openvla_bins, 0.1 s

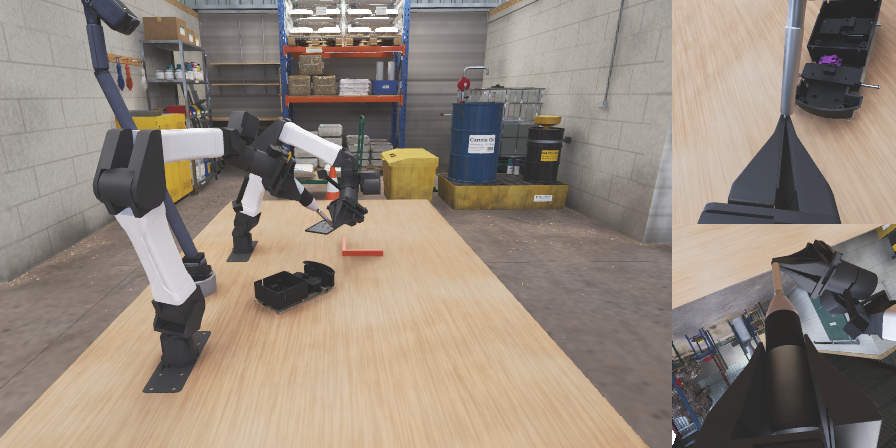R -105 -75 1052, 80 26 53, -35 -52 78, 36. L -4 1 1151, -9 81 -58, -73 34 59, 1. Camera 498, -1 -96 -30

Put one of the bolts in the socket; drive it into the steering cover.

128 128 128 128 128 128 89 128 128 128 128 128 128 0
